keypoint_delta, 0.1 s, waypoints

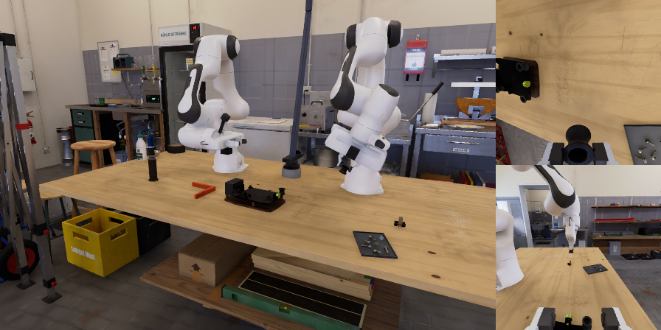R -29 220 1208, 88 0 -47, -47 0 -88, 44. L 340 274 1054, -34 92 19, 82 39 -42, 27. Camera 1229, 0 25 97, 100 0 0

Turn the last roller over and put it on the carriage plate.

R499500499501500501501500501 L440511518408446550459453524
